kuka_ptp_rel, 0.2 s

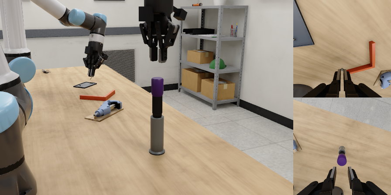R joints -10 -12 109 96 90 -27, 476 -357 1055, 0 0 -100, 30 -96 0, 28. L joints -20 2 123 104 81 13, 443 376 868, -27 -27 -92, 58 -81 7, 6. Camera 148 -1066 1163, 37 89 -29, 92 -38 0

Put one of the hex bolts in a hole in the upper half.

L: PTP_REL {A1 7.23, A2 -3.69, A3 4.10, A4 8.69, A5 0.31, A6 6.65}
L: GRIP(0.0)
